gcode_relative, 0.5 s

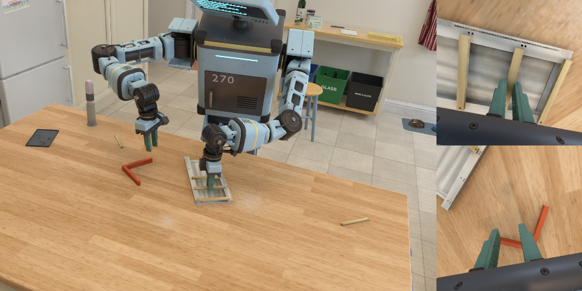R 464 -260 892, -4 9 -100, 95 -31 -6, 30. L 517 -22 789, 0 0 -100, 94 33 0, 11. Base. Camera 1777 118 1665, -87 -9 -48, -14 99 8

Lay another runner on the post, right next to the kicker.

T2 G91 G1 X0.0 Y0.0 Z0.0 A0.0 B0.0 C0.0 S29.6
